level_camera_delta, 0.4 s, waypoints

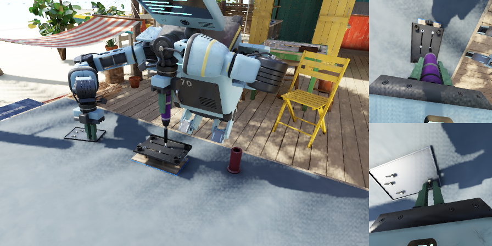R -373 546 880, -2 100 -5, 97 0 -24, 13. L -52 352 769, -3 100 2, 47 0 88, 33. Base. Camera 566, 2 47 88, 100 -4 0

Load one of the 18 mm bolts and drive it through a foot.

R500504501 L500499500500500500467 B500500500
